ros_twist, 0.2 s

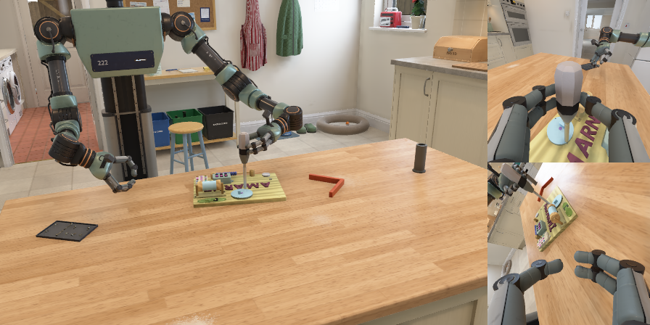R 500 -30 104, -1 82 -57, 65 -43 -63, 14, tips 0 -16 130, 12 15 131, -12 15 131. L 532 337 173, 34 -91 -24, -94 -35 -1, 27, tips 0 22 144, 12 -23 146, -12 -23 146. Base. Camera 1845 -94 617, -89 29 -34, 32 95 -4

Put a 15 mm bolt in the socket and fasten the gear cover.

right_twist: {linear: {x: 0.000, y: 0.000, z: 0.000}, angular: {x: 0.00, y: 0.00, z: 0.00}}
right_gripper: {position: 0.014}
right_thumb: {thumb_x: 0.000, thumb_y: 0.000, thumb_z: 0.000}
right_index: {index_x: 0.000, index_y: 0.000, index_z: 0.000}
right_middle: {middle_x: 0.000, middle_y: 0.000, middle_z: 0.000}
left_twist: {linear: {x: 0.001, y: 0.001, z: -0.015}, angular: {x: 0.00, y: 0.00, z: 0.00}}
left_gripper: {position: 0.013}
left_thumb: {thumb_x: 0.000, thumb_y: 0.000, thumb_z: 0.000}
left_index: {index_x: 0.000, index_y: 0.000, index_z: 0.000}
left_middle: {middle_x: 0.000, middle_y: 0.000, middle_z: 0.000}
cmd_vel: {linear: {x: 0.000, y: 0.000}, angular: {z: 0.00}}
